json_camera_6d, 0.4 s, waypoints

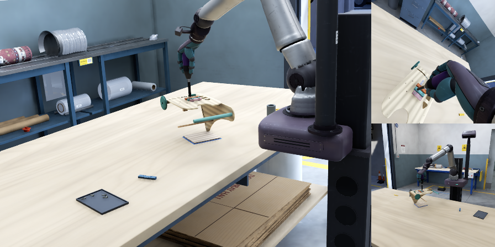R 7 -213 1878, 8 95 30, -58 -20 79, 26, tips 15 25 124, 20 66 125, 4 66 125, -12 61 122, -28 62 109. Base. Camera 622, -6 -96 -28
{"arm": {"position": [0.007, -0.213, 1.878], "rotation": [-0.808, 0.236, -0.539, -0.583, -0.199, 0.788], "gripper": 0.026, "thumb": [0.015, 0.025, 0.124], "index": [0.020, 0.066, 0.125], "middle": [0.004, 0.066, 0.125], "ring": [-0.012, 0.061, 0.122], "little": [-0.028, 0.062, 0.109]}, "base": [0.000, 0.000, 0.000]}

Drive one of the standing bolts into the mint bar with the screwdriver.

{"arm": {"position": [0.009, -0.213, 1.878], "rotation": [-0.808, 0.237, -0.539, -0.584, -0.199, 0.787], "gripper": 0.011, "thumb": [0.020, 0.060, 0.111], "index": [0.020, 0.046, 0.118], "middle": [0.005, 0.054, 0.120], "ring": [-0.013, 0.062, 0.122], "little": [-0.027, 0.063, 0.109]}, "base": [0.000, 0.000, 0.000]}
